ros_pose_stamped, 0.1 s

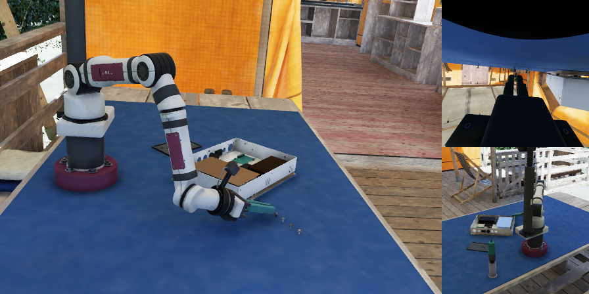R 489 -185 29, 82 46 -34, -49 87 0, 6. Camera 283 -1167 557, 7 93 -35, 100 -5 8
pose: {position: {x: 0.4887, y: -0.1850, z: 0.0292}, orientation: {x: -0.207, y: 0.791, z: 0.146, w: 0.557}}
gripper: {position: 0.0061}

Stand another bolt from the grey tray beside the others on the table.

pose: {position: {x: 0.4880, y: -0.1876, z: 0.0169}, orientation: {x: -0.202, y: 0.793, z: 0.141, w: 0.557}}
gripper: {position: 0.0040}
